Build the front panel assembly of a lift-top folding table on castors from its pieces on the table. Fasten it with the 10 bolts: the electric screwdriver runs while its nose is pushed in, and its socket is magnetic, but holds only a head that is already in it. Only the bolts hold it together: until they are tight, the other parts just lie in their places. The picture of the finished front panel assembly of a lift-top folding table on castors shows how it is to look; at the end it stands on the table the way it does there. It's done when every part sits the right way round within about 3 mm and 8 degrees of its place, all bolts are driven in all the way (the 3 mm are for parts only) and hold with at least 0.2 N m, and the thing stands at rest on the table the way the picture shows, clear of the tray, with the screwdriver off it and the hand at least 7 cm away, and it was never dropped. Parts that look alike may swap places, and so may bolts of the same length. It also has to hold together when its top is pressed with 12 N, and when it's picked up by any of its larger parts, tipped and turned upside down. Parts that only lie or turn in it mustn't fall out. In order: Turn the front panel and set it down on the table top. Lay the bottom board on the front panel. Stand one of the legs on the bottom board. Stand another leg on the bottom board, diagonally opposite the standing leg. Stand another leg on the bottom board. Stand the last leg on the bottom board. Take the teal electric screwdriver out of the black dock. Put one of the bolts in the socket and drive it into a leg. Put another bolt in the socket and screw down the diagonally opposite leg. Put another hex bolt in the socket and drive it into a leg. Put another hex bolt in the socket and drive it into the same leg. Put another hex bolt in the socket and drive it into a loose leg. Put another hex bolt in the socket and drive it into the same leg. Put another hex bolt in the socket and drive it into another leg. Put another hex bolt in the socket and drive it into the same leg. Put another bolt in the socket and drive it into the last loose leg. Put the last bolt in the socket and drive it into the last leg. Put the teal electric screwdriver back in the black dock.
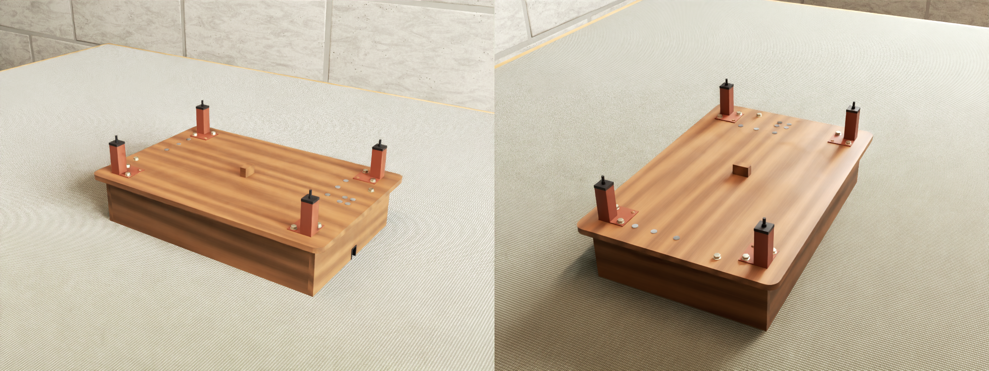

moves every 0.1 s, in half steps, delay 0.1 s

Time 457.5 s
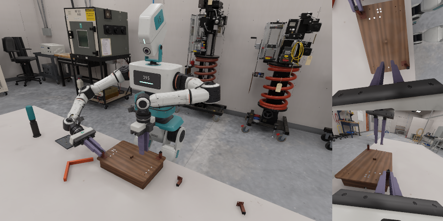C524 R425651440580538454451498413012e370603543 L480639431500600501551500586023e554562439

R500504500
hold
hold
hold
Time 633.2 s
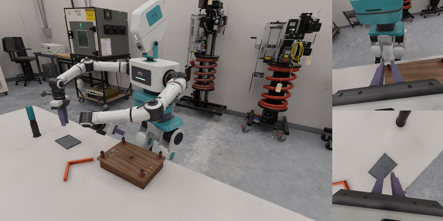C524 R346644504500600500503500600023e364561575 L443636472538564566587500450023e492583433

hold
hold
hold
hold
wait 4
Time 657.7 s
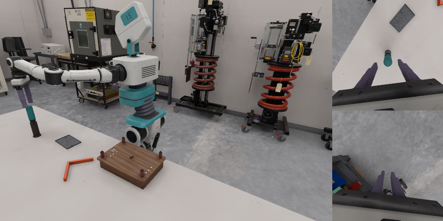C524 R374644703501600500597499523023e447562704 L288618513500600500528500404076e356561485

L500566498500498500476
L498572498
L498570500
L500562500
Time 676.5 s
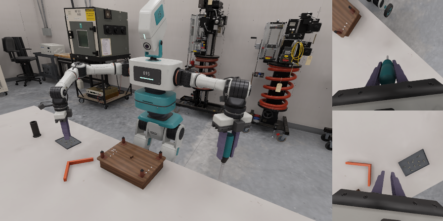C524 R368645468501600501469500595023e363563542 L562609387500600500595500532037e586560456

R476520572500474500500
R473522586500470500500
R472522595500468500500
R472522595500468498500
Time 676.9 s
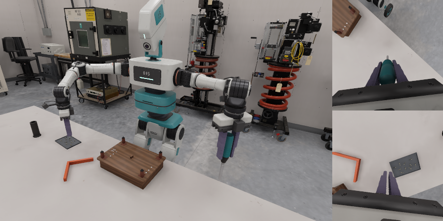C524 R363649482500600500453500588007e358564555 L562609387500600500595500532037e586560455

R473520585500470498500
R476518572500474500500
R484512553500482500500
R491506535502488500500
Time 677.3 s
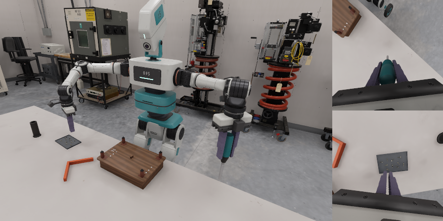C524 R357653500500600500434501575007e356565573 L562609387500600500595500532037e586560455

R495502516502494500500
R498502506
hold
hold
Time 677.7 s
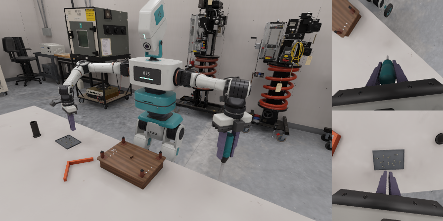C524 R356654505500600500430500571007e356566577 L562609387500600500595500532037e586560456

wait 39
R498500500500496500500
R498502498500488500500
R496504494500472500500
R491508493500456500500
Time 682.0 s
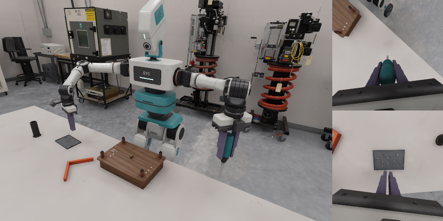C524 R356654505500600500427500569007e356566577 L562609387500600500595500532037e586560456

R489512491500442502500e499496488
R487512491500432502500
R485512489500426502500
R487514489500422502500
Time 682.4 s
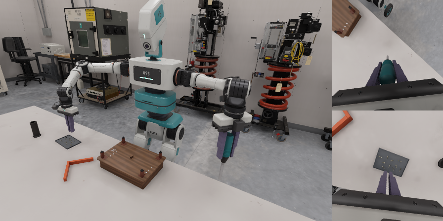C524 R354656503499600501406499533007e356566574 L562609387500600500595500532037e586559456

R485514487500422502500
R487514489502422502500
R487514489502422502500
R487516489502424502500e501500484
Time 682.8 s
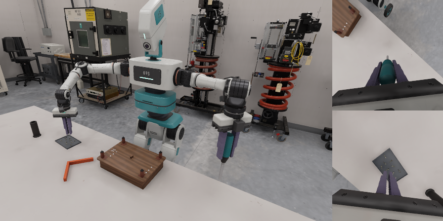C524 R351659501498600501403498475007e356567571 L562609387500600500595500532037e586560456

R487516489502424502500
R485512487502422502500
R487512487502422502500
R487514487502422502500
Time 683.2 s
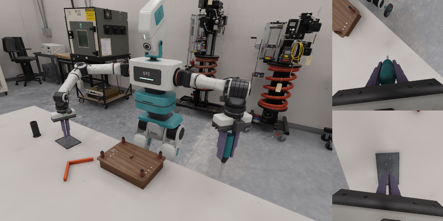C524 R347663498496600501439498421007e356568566 L562609387500600500595500532037e586560455

R487514489502428502500
R487512491502436502500
R491508493502450502500
R494506495502466500500
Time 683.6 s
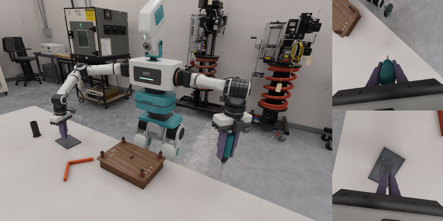C524 R344665495495600500482499402007e356570564 L562609387500600500595500532037e586560455

R496502498502482500500
hold
R500500500500498500500
Re500492498
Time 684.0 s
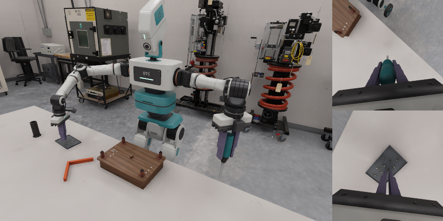C524 R344666495495600500498500400007e357570563 L562609387500600500595500532037e586560455

hold
hold
hold
hold
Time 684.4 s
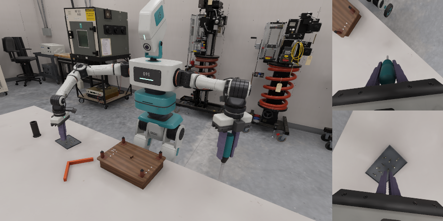C524 R344666494495600500499500400007e357569563 L562609387500600500595500532037e586560455

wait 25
R500502500
R500506500
R500514500
R498520500
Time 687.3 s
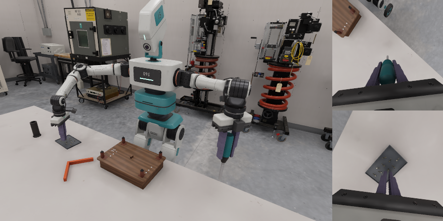C524 R344667494495600500499500400007e357570563 L562609387500600500595500532037e586560455

R496522498498498500500
R496518498
R500512500
R500508500
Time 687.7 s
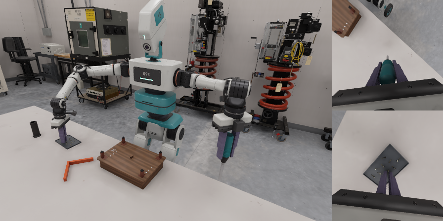C524 R343671494495600500500500400007e357571562 L562609387500600500595500532037e586560455

hold
R498504502
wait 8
R496502500
R496504500
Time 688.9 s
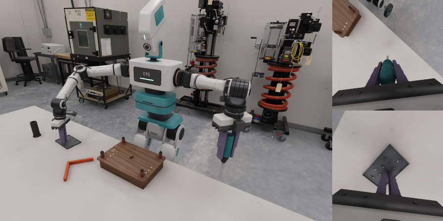C524 R343672494495600500500499400007e357572561 L562609387500600500595500532037e586560455

hold
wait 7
R498506500500500502497
hold
hold
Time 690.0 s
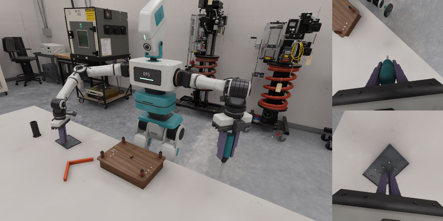C524 R343672494495600500500500400008e357572561 L562609387500600500595500532037e586560455

R498506500500500500504
hold
R498506500500500500497
hold
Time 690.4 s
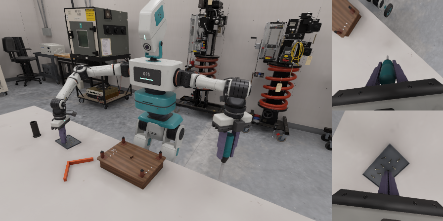C524 R343672494495600500500500400002e357572561 L562609387500600500595500532037e586560455

hold
R498506500498500502504
hold
R498506500500500500500
